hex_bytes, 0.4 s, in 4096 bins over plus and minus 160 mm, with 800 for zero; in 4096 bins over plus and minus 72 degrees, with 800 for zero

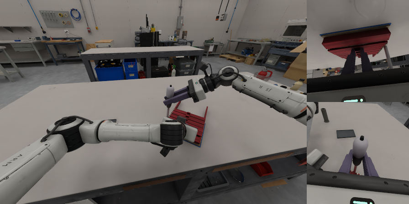R 66 281 416, -82 54 17, 21 0 98, 30. L 152 395 359, 39 62 68, -86 0 50, 17. Base. Camera 456, 0 57 82, 100 0 0

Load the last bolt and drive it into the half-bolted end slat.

7FB7F27F5800800800D8E800800800800800800FFF800800800
